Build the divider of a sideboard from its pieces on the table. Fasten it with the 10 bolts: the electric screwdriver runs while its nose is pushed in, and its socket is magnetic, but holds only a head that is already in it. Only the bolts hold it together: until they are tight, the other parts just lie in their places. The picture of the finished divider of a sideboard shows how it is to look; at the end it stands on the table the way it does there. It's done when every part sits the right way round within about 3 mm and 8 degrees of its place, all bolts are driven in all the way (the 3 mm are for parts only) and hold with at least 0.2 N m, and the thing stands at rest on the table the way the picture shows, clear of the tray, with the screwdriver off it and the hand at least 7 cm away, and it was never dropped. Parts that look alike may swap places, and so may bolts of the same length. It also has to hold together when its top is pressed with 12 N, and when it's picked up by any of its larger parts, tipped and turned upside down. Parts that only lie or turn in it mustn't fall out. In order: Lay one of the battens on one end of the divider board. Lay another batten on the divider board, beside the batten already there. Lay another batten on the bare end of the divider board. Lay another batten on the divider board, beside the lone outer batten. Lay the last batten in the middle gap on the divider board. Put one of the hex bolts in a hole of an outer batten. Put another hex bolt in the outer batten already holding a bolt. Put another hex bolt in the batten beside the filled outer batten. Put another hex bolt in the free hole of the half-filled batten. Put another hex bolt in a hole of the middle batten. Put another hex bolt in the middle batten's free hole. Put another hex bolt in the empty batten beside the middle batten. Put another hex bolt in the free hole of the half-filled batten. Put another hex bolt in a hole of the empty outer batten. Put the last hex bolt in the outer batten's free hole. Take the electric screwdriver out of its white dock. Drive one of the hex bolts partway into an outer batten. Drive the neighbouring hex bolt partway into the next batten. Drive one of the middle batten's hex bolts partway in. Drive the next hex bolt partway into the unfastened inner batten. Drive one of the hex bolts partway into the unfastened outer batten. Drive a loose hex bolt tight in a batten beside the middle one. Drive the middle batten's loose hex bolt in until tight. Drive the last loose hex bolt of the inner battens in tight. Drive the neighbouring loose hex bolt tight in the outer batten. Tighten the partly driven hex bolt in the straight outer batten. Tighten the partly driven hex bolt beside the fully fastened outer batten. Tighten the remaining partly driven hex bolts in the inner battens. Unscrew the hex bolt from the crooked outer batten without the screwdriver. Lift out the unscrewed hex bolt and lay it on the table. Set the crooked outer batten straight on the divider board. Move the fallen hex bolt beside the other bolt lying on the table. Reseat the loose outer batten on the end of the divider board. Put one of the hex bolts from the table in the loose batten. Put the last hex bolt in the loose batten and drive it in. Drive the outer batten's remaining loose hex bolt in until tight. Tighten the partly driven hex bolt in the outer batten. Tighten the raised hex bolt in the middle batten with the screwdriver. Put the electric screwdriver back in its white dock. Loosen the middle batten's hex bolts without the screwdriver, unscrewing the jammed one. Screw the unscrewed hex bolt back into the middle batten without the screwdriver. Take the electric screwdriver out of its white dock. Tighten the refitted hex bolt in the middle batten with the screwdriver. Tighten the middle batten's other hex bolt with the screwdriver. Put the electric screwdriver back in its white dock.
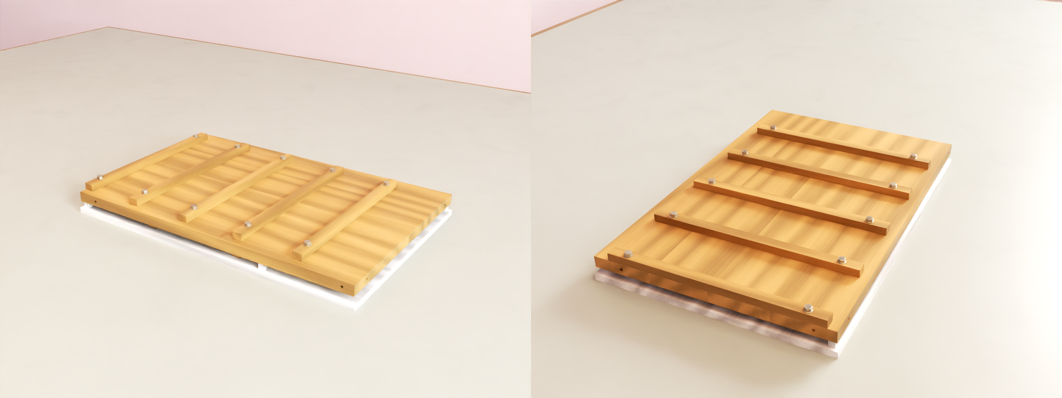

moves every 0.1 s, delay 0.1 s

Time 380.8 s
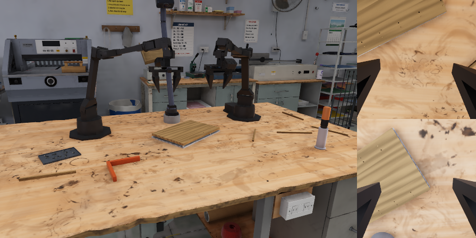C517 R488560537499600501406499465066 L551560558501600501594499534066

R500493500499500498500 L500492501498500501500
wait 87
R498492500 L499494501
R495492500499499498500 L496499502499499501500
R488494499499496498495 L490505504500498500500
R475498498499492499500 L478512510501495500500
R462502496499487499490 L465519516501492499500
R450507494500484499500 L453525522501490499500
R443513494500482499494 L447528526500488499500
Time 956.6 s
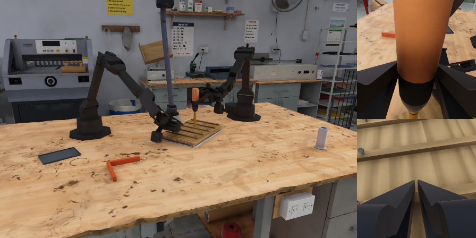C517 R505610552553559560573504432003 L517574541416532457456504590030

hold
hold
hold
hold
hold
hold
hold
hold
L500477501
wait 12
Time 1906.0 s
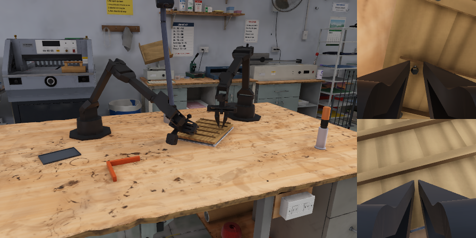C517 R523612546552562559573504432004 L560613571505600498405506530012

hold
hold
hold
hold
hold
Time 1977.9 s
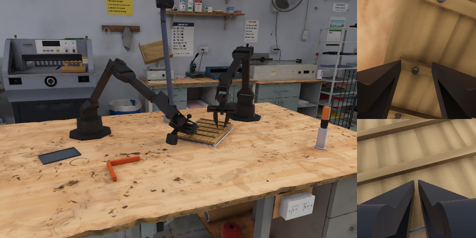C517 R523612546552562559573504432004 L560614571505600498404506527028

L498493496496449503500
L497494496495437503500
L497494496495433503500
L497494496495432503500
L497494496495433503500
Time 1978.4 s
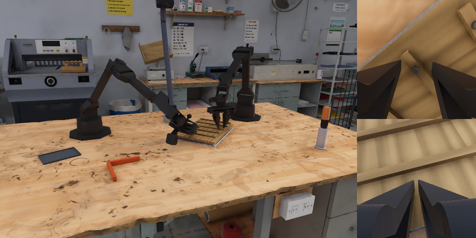C517 R523612546552562559573504432004 L560614571505600498408504460028

L498494496495433503500
L498494496495434503500
L498494496495433503500
L498494496495433503500
L498494496495433503500
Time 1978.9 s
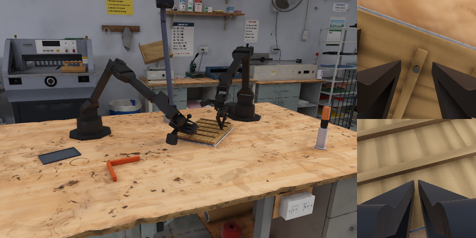C517 R523612546552562559573504432004 L560614571505600498494498400028

L498494496495433503500
L497494496495434503500
L497494496495433503500
L498494496495433503500
L498494496495433503500
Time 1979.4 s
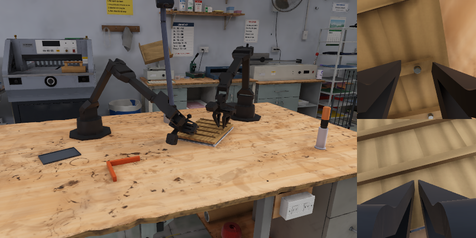C517 R523612546552562559573504432004 L560614571505600498580495441028

L498494496495433503500
L498494496495433503500
L498494496495433503500
L498494496495433503500
L498494496495433503500
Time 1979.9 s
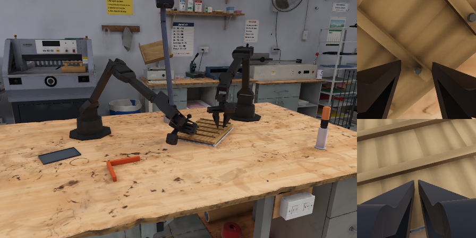C517 R523612546552562559573504432004 L560614570505600498596495526028

L498494497495433503500
L498494497495433503500
L498494497495433503484
L498494497495434503500
L498494497495434503500
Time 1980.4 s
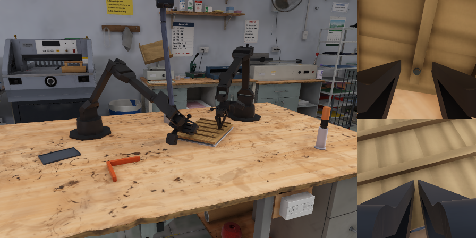C517 R523612546552562559573504432004 L560614570505600498530500595025

L498494497495433503500
L498494497495443503500
L498494497496464502500
hold
L498494497498496501500
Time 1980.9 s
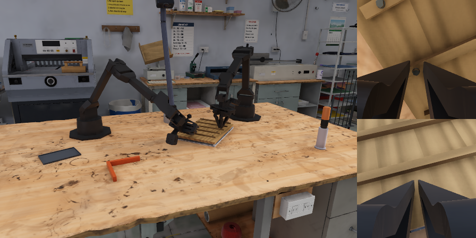C517 R523612546552562559573504432004 L560614570505600498446505584012

hold
hold
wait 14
L498494497498501501495
L498494497498503501500
L497494497499510501500
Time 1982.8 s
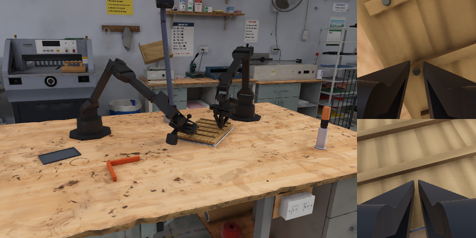C517 R523612546552562559573504432004 L560614570505600498443505582007

L497494497499522501497
L497494497500536500500
L497494497501550500500
L497494497501561499500
L498494497501566499500
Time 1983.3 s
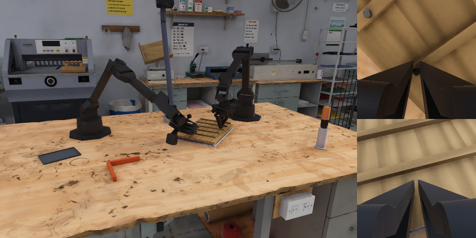C517 R523612546552562559573504432004 L560614570505600498477503597006

L498494497501568499500
L498494497501568499500
L498494497501568499500
L498494496501569499500
L498494496501569500500
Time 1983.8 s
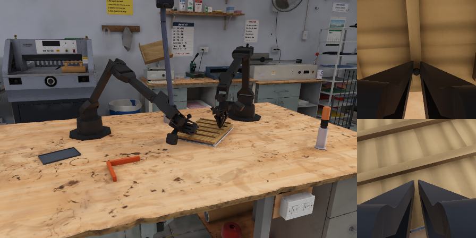C517 R523612546552562559573504432004 L560614571506600498568498573006

L497494496501568500500
L497494496501568500500
L497494496501568500500
L497494496501568500500
L496494496501568500500
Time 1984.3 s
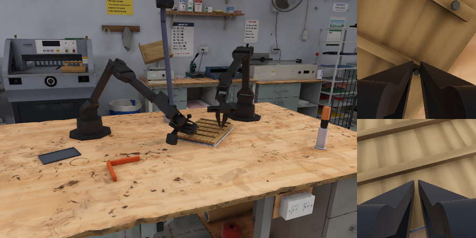C517 R523612546552562559573504432004 L560614571506600498598494480006

L496494496501568500500
L496494496501568500500
L495494496501569500500
L495494496501568500500
L495494496501568500500
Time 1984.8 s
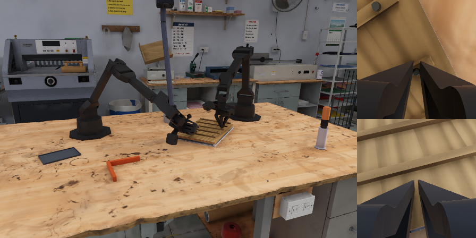C517 R523612546552562559573504432004 L560614571506600499535497406006

L495494496501568500500
L495494497501568500500
L495494497501568500500
L495494497501568500500
L495494497501569500500
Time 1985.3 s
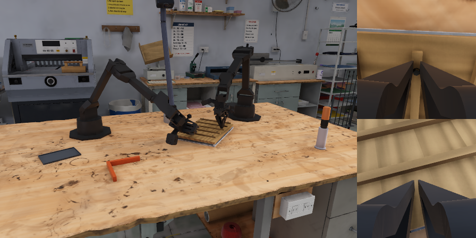C517 R523612546552562559573504432004 L560614570506600498439502421006

L495494497502569500500
L495494497502569500500
L496494498501561500522
L496494498500541500500
hold
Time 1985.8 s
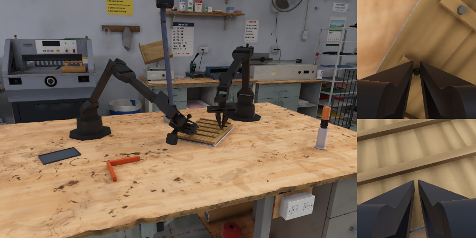C517 R523612546552562559573504432004 L560614570505600498401506516012

hold
L497494497
hold
hold
hold
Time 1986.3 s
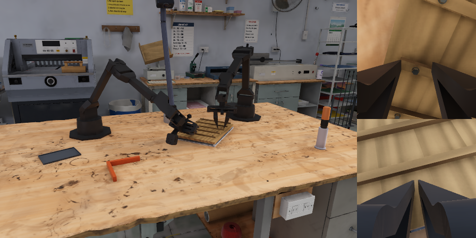C517 R523612546552562559573504432004 L560614570505600498403506525028

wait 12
L497494497498487502500
L497494497497466502500
L497494497496445503500
L498494497495436503500
L498494497495434503500
L498494497495434503500
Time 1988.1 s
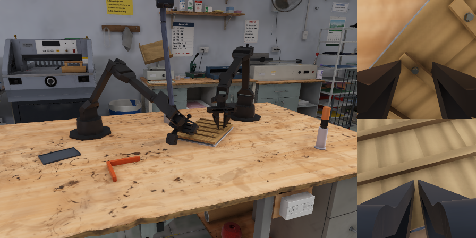C517 R523612546552562559573504432004 L560614570505600498403504474028

L498494497495434503500
L498494497495434503500
L498494497495433503500
L498494497495433503500
L498494497495433503500
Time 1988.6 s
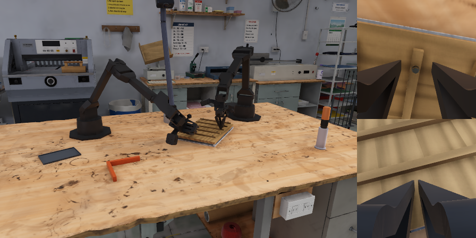C517 R523612546552562559573504432004 L560614570505600498468500405028

L498494497495433503500
L498494497495433503500
L498494497495434503500
L497494497495434503500
L497494497495434503500
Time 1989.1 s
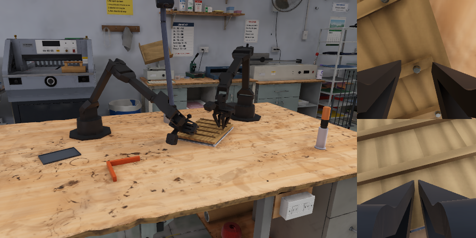C517 R523612546552562559573504432004 L560614570505600498570495429028

L497494497495433503500
L498494497495433503500
L498494497495434503500
L498494497495434503500
L498494497495434503500
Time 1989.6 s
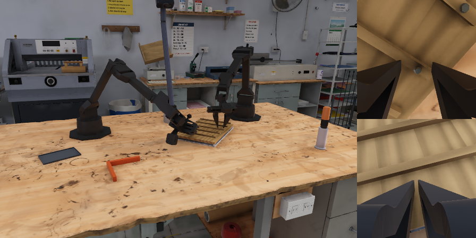C517 R523612546552562559573504432004 L560614570505600498598495520028

L498494497495433503500
L498494497495433503500
L498494497495434503484
L498494497495434503500
L498494497495434503500
